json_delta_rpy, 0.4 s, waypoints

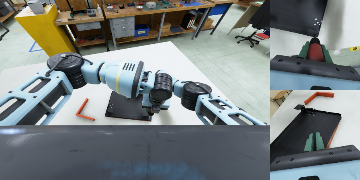R 481 54 790, -43 75 -51, 87 50 1, 9. L 326 -90 910, -1 0 -100, -11 -99 0, 36. Base. Head 0 56. Camera 150 0 1364, 56 0 -83, 0 -100 0

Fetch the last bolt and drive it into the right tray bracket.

{"right": {"position": {"x": -0.1, "y": -1.9, "z": -9.8}, "rotation": {"roll": -1.3, "pitch": -0.4, "yaw": 0.0}, "grip": 0.09}, "left": {"position": {"x": 0.8, "y": 0.2, "z": 5.6}, "rotation": {"roll": -0.1, "pitch": 0.2, "yaw": -0.1}, "grip": 0.00}, "base": {"forward": -0.2, "left": 0.2, "turn_left": 0.0}}
